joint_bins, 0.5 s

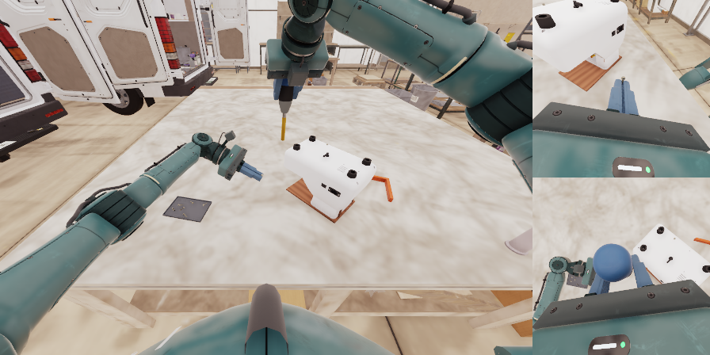R joints 107 20 -76 83 73 -90 54, 582 -47 399, 60 9 -79, 14 -99 0, 36. L joints 65 15 -53 44 117 -87 83, 565 25 149, -25 -87 -42, -93 34 -16, 2. Torso joints 343. Base. Head 0 40. Camera 115 0 521, 77 0 -64, 0 -100 0

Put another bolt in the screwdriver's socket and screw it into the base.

120 131 122 145 126 138 133 61 108 128 150 164 148 171 179 1 128 128 128 128 128 128
